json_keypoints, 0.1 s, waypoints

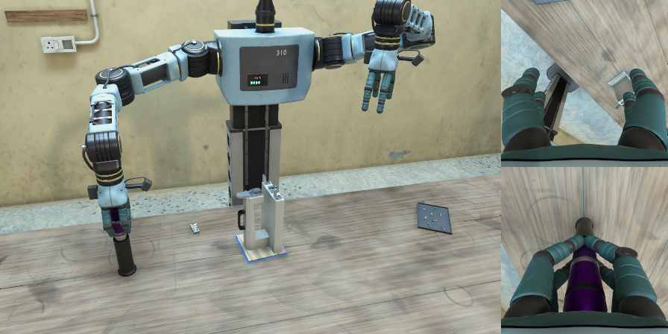R 504 -481 139, 0 0 -100, 100 0 0, 0, tips 19 -7 131, 19 7 132, -19 14 131, -19 -14 131. L 446 208 401, 0 0 -100, 77 -64 0, 112, tips 19 66 131, 19 -66 131, -19 -66 131, -19 66 131. Base. Camera 1327 -333 709, -87 19 -46, 22 98 0
{"right": {"points": [503.2, -481.7, 259.3, 493.5, -481.4, 139.2, 513.5, -481.5, 139.3], "thumb": [18.9, -7.2, 130.9], "index": [18.6, 7.3, 131.5], "middle": [-18.6, 14.1, 130.5], "ring": [-18.6, -13.7, 131.1]}, "left": {"points": [446.1, 208.6, 520.6, 496.6, 166.2, 400.6, 395.6, 250.7, 400.5], "thumb": [18.5, 66.1, 131.0], "index": [18.6, -66.1, 131.0], "middle": [-18.6, -66.1, 131.0], "ring": [-18.6, 66.1, 131.0]}, "base": [0.0, 0.0, 0.000]}

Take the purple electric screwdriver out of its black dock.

{"right": {"points": [502.3, -483.7, 263.7, 493.0, -482.7, 143.6, 513.0, -482.7, 143.8], "thumb": [18.8, 1.4, 125.9], "index": [18.6, -10.2, 122.6], "middle": [-18.6, -2.4, 124.5], "ring": [-18.6, 3.0, 124.2]}, "left": {"points": [446.5, 208.1, 521.0, 496.9, 165.7, 401.0, 395.9, 250.2, 400.9]}, "base": [0.0, 0.5, 0.000]}
